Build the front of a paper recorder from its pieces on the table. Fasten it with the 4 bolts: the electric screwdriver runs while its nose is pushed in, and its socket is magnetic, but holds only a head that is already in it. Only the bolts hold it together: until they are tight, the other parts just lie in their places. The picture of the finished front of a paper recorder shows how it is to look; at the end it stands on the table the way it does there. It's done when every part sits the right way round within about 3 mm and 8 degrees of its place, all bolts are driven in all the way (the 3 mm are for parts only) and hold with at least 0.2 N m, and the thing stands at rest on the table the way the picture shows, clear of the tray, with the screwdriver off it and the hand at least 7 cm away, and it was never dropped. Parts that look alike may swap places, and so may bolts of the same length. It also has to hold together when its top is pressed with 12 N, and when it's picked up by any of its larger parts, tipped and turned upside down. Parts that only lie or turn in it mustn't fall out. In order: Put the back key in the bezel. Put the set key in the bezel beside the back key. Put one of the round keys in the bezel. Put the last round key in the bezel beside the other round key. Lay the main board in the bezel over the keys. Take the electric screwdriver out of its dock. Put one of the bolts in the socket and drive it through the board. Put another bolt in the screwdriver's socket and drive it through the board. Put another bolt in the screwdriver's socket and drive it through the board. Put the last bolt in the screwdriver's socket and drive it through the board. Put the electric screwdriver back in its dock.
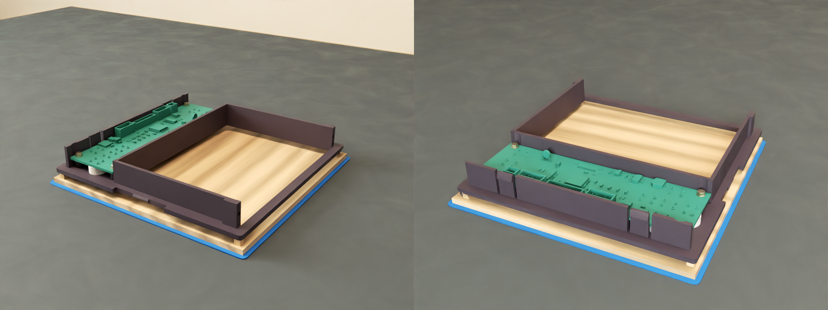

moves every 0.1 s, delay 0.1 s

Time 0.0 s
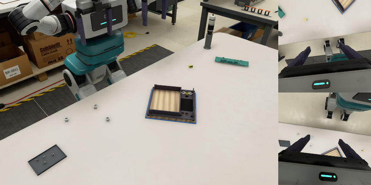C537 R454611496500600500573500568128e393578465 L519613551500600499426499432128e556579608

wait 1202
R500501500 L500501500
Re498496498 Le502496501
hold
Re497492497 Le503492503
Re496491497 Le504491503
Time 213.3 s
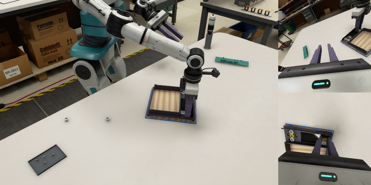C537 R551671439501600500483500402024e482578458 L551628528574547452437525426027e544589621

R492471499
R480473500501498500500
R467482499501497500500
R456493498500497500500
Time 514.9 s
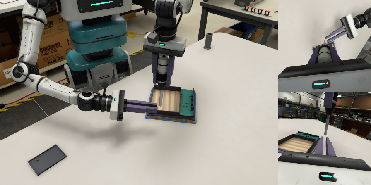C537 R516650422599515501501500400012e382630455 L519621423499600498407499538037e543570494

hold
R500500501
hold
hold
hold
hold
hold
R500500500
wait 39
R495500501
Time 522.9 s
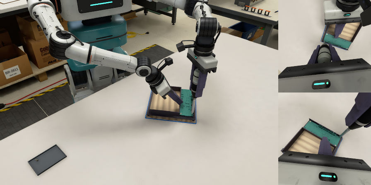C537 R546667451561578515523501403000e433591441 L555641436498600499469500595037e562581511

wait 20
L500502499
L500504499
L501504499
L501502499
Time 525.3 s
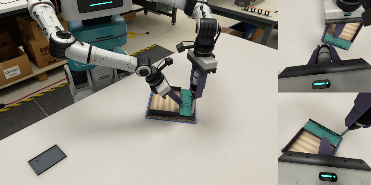C537 R546667451561578515523501403000e433591441 L555642436498600499469500595037e561582510

L501502500
L501502500
L500502500
hold
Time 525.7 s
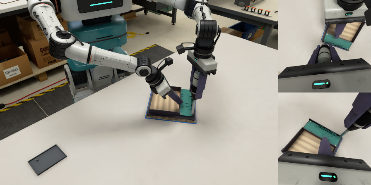C537 R546667451561578515523501403000e433591441 L555643436498600499470500595037e561582510

L498502500
L498502500
L499502499
L500500499
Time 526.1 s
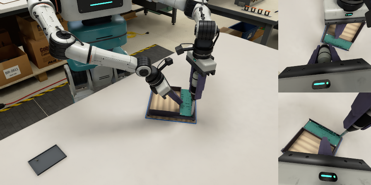C537 R546667451561578515523501403000e433591441 L554644436499600499469500595037e561583510

L500500499
hold
hold
L500499500500500501500
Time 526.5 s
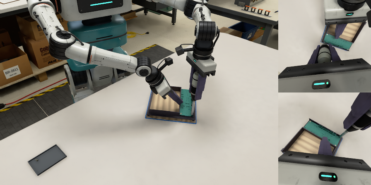C537 R546667451561578515523501403000e433591441 L554644436499600500469500595037e561583510

hold
hold
L500500499
hold
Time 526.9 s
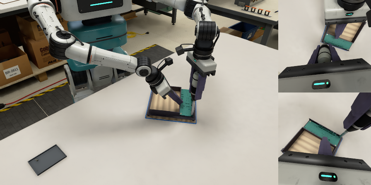C537 R546667451561578515523501403000e433591441 L554644436499600500469500595037e561583510

hold
Le502497501
L500502500
L500503500
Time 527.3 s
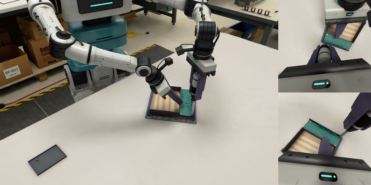C537 R546667451561577515523501403000e433591440 L554644436499600500469500595037e561582510

L500505500
L501507500
R500506500500500501500 L501508500
hold
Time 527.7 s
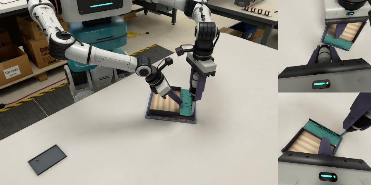C537 R546667451561578515523501403000e433592440 L554645436499600500469500595037e561582510

L500507500
hold
hold
L500507499
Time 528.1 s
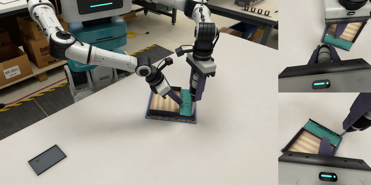C537 R546667451561578515523500403000e433592440 L554645436499600500469500595037e561583510

hold
hold
hold
hold
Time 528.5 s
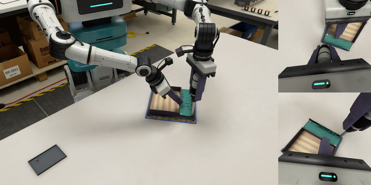C537 R546667451561578515523500403000e433592440 L554645436499600500469500595037e561583510

L500507500
hold
hold
hold
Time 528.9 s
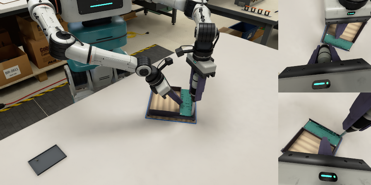C537 R546667451561578515523500403000e433592440 L554646436499600500469500595037e561583510

hold
hold
hold
hold
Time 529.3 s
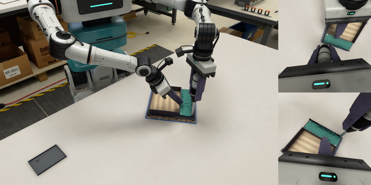C537 R546667451561578515523500403000e433592440 L554646436499600500469500595037e561583510

hold
L501507499
hold
hold
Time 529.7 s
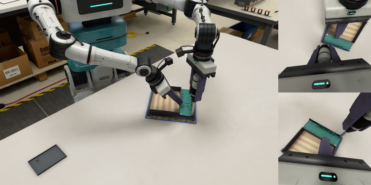C537 R546667451561578515523500403000e433592440 L555646436499600500469500595037e561583510

hold
L500507500
hold
hold
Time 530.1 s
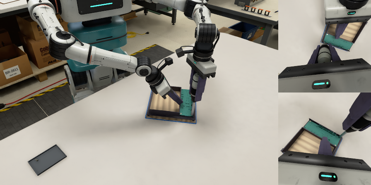C537 R546667451561578515523500403000e433592440 L555646436499600500469500595037e561583510

hold
L500507499
hold
hold
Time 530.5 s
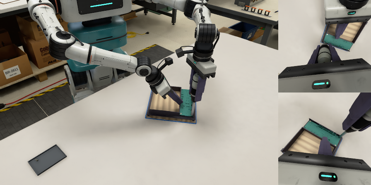C537 R546667451561578515523500403000e433592440 L555646436499600500469500595037e561583510

L500507500
hold
hold
hold
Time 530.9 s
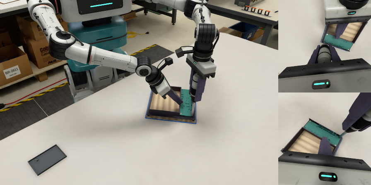C537 R546667451561578515523500403000e433592440 L555646436499600500469500595037e561583510

hold
hold
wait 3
L500505499
L500503499
